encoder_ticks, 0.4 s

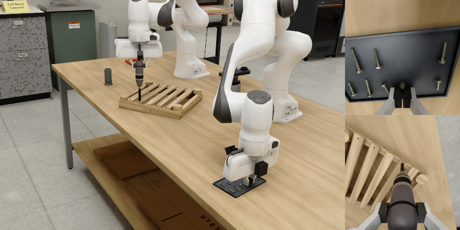R joints 30 23 9 104 -4 53 -26, 566 36 220, 0 0 -100, 92 -40 0, 35. L joints -23 43 -16 108 20 32 41, 542 751 20, 0 0 -100, -100 -6 0, 2. Camera 1286 1488 658, -49 -79 -38, -86 52 3
2390,2310,2148,3236,2002,2649,1757,35,1786,2534,1868,3280,2281,2410,2516,2

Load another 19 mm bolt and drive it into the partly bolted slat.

2391,2311,2147,3241,1997,2643,1761,0,1780,2453,1887,3325,2294,2502,2502,0
